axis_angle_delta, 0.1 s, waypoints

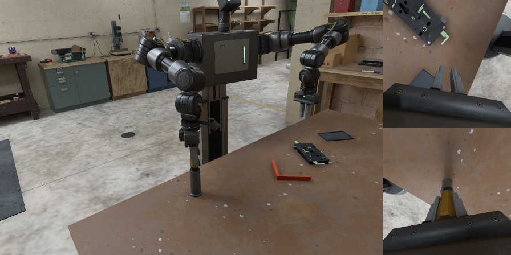R 581 -452 156, 2 3 -100, 88 -47 0, 28. L 440 241 140, 0 0 -100, -99 -17 0, 16. Base. Camera 1327 -786 624, -84 37 -39, 42 91 -5

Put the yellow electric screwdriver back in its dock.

right position: 0.0 0.0 -0.1; rotation: -0.48 0.60 -0.64 0.6; gripper: 0.0
left position: 0.1 0.0 0.1; rotation: 0.46 0.16 -0.87 0.4
base: 0.0 0.0 0.0
